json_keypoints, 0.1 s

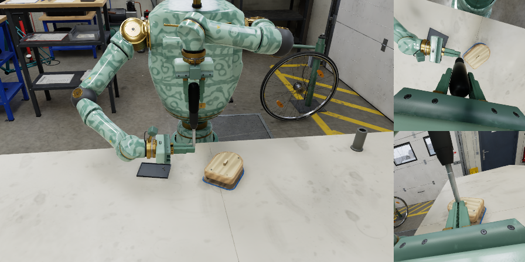R 453 -60 118, 0 100 -8, 100 0 0, 2. L 455 -51 314, 0 0 -100, 0 100 0, 35. Camera 1355 -145 756, -84 10 -53, 11 99 0
{"right": {"points": [452.5, -179.8, 127.3, 441.5, -60.1, 118.2, 463.9, -60.1, 118.1]}, "left": {"points": [454.8, -51.4, 433.8, 454.7, -24.0, 313.8, 454.6, -78.6, 313.8]}}

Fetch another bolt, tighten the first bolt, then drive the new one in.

{"right": {"points": [452.2, -179.8, 125.1, 440.5, -60.1, 116.6, 463.9, -60.1, 116.6]}, "left": {"points": [455.0, -51.0, 431.9, 454.7, -28.8, 311.9, 454.5, -73.5, 312.0]}}
